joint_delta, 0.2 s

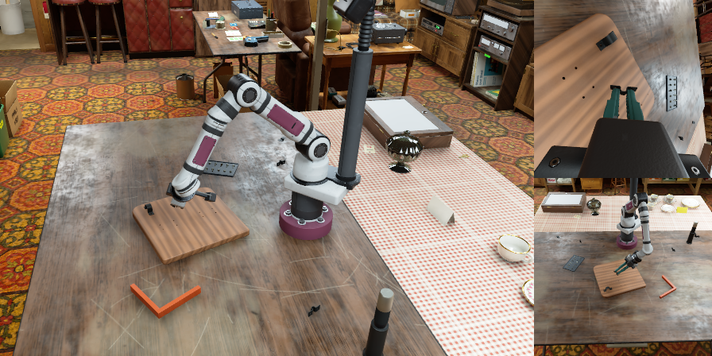R joints 31 43 108 -76 67 64, 224 -332 93, -46 -55 -69, -76 -17 63, 10. Camera 1142 506 932, -74 -42 -52, -51 86 3

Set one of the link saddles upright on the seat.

R532524449545575298496
